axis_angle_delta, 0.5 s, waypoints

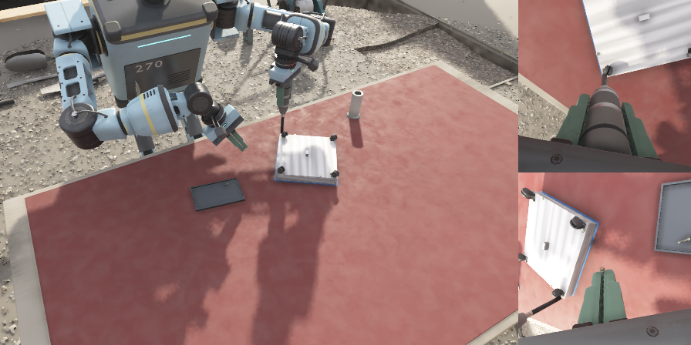R 514 91 111, 22 50 -84, 8 -87 -49, 2. L 438 280 176, 1 0 -100, 49 -87 1, 36. Base. Camera 1362 -310 909, -63 34 -70, 47 88 1

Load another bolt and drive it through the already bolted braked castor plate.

right position: -1.3 4.6 0.7; rotation: 0.11 -0.69 0.72 32.4; gripper: 0.0
left position: 0.0 0.0 1.9; gripper: 0.1
base: 0.0 0.0 0.0
